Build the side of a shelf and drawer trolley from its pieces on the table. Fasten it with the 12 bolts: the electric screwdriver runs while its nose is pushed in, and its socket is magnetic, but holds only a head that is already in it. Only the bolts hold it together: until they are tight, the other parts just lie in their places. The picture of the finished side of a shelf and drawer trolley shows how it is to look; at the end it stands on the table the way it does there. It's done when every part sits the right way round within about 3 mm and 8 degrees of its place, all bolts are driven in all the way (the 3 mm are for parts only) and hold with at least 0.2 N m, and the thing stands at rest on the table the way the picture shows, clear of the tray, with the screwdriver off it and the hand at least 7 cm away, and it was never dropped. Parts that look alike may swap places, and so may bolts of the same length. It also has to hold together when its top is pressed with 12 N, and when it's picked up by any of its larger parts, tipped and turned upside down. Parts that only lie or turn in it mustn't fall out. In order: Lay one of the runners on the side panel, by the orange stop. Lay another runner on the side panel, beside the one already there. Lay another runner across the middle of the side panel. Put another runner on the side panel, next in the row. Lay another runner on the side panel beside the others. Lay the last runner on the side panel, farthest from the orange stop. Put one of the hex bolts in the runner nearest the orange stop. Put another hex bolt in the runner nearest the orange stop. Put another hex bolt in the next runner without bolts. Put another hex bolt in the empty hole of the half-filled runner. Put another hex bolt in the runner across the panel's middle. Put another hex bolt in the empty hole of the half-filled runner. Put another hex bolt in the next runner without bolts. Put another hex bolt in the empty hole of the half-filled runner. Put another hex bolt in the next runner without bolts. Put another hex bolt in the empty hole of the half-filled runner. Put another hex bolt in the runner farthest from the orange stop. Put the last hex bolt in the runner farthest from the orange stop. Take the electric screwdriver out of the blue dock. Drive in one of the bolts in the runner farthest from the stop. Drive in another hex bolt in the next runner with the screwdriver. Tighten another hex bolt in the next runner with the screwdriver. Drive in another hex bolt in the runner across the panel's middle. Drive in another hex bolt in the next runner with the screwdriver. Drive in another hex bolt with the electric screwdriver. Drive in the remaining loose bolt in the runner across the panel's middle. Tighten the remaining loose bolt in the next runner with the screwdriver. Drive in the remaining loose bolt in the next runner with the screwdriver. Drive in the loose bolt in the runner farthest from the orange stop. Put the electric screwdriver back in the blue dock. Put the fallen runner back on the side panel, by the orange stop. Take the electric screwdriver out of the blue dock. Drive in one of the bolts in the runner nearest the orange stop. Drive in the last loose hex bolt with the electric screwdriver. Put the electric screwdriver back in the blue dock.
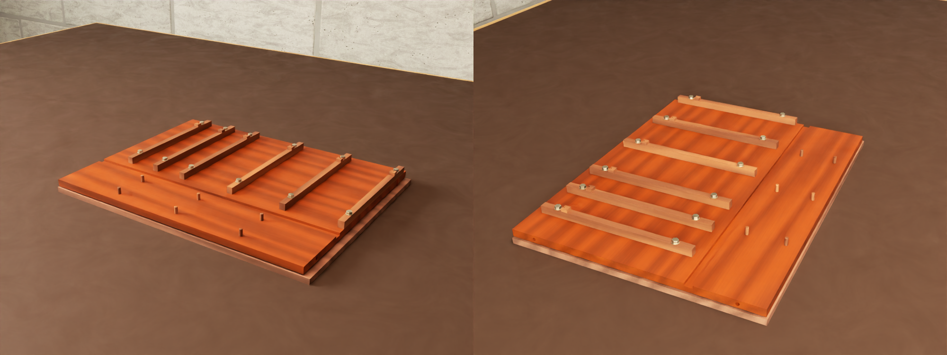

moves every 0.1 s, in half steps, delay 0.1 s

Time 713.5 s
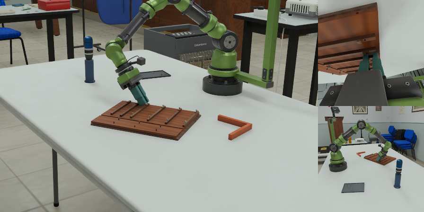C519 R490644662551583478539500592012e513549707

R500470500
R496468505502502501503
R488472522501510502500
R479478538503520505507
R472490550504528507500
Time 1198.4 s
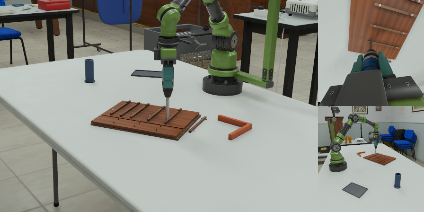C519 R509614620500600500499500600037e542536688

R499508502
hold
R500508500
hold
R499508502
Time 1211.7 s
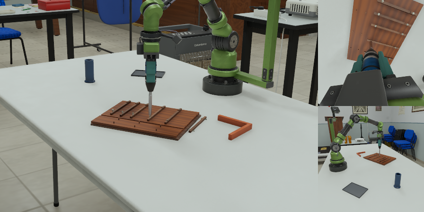C519 R495611627499600500494500600037e537537690

R500502500
R500502500
R500502500
hold
R500502500500524500500
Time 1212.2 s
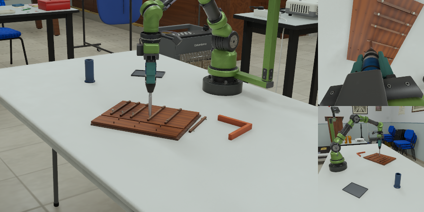C519 R494612627499600500494500600037e537537690

R500502500500568500500
R500502500500598500500
R499502502500608500500e507502491
R500502500500584500500
R500502500500540500500
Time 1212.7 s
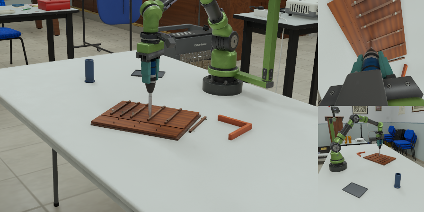C519 R494612627500600500566500576037e539537688

R500502500
hold
hold
hold
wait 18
R500498500
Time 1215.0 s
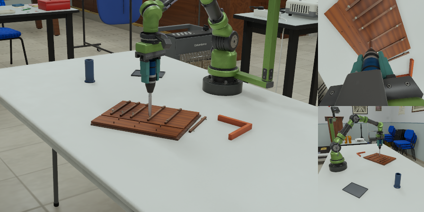C519 R494612627500600500569500573037e539537688

R498492499
R498484499
R498480499
R495482505
R489488511
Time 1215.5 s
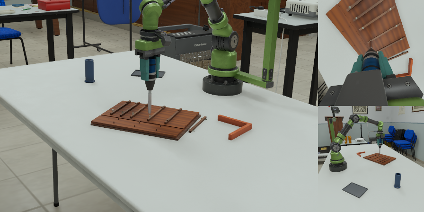C519 R494609627500600500569500573037e540537688

R489492511
hold
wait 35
R502500501
R505504495
R508508492
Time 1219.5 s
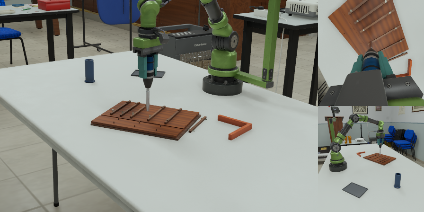C519 R493609629500600500569500573037e539536689

R509508490
R507508491
R503506497
R502504501
R499500502
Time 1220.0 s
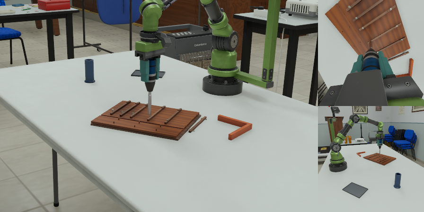C519 R494611627500600500569500573037e540537688

R499500502
hold
R500500500
hold
R502500501
hold
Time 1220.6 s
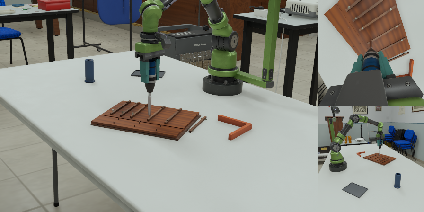C519 R494612627500600500569500573037e539537688

hold
R500500500
R500500500500484500500
R500500500500442500500
R501502498500406500500
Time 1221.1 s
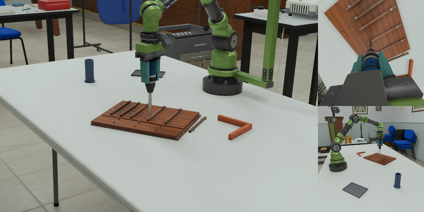C519 R494612627500600500560500580037e539537689

R500502500500392500500
R500502500500408500500
R500502500500450500500
hold
hold
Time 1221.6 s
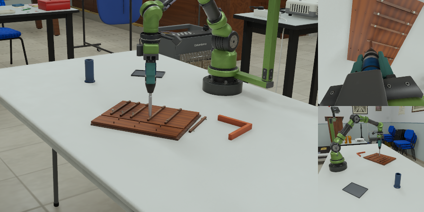C519 R494612627500600499493501600037e537537690

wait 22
R500500500
R500502500
R498506499
R498508499
R500510500
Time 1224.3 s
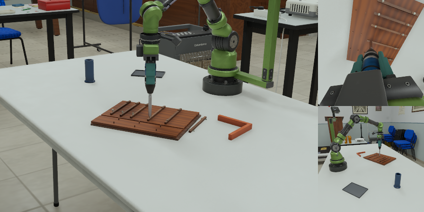C519 R494613627500600499494501600037e536537690

hold
hold
hold
R500508500
hold
